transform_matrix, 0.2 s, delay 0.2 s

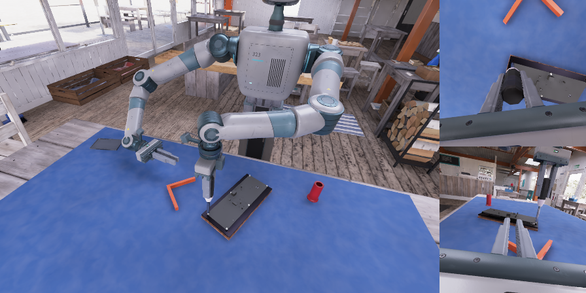R 503 -313 105, 18 98 -1, 98 -18 0, 14. L 666 -95 167, 0 -1 -100, -100 1 0, 32. Base. Camera 1121 57 726, -77 -20 -61, -29 96 4
right matrix: 0.006 0.984 0.177 0.503 0.007 -0.177 0.984 -0.313 1.000 -0.004 -0.008 0.105; gripper: 0.014
left matrix: -0.011 -1.000 0.002 0.666 -1.000 0.011 -0.006 -0.095 0.006 -0.002 -1.000 0.167; gripper: 0.032
base: 0.000 0.000 0.000

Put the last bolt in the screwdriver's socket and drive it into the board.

right matrix: 0.006 0.984 0.177 0.503 0.007 -0.177 0.984 -0.313 1.000 -0.004 -0.008 0.104
left matrix: -0.060 -0.998 0.003 0.639 -0.998 0.060 -0.004 -0.051 0.004 -0.003 -1.000 0.186; gripper: 0.022
